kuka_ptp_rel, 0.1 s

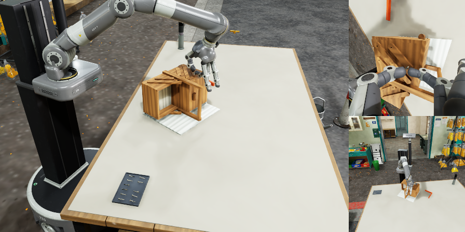R joints -26 49 -2 58 -21 112 0, 591 324 200, -39 10 -92, 89 -23 -40, 3, tips 0 -14 158, 30 124 157, 0 12 160, -30 122 159. Torso joints 680. Base. Camera 1168 -934 855, -40 73 -55, 88 48 0

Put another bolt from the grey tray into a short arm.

PTP_REL {A1 -0.01, A2 -0.01, A3 0.00, A4 -0.11, A5 -0.08, A6 0.16, A7 -0.04}
GRIP(5.5)
SET_thumb({thumb_x 0.0, thumb_y -2.1, thumb_z 0.0})
SET_middle({middle_x 0.0, middle_y 1.9, middle_z 0.1})
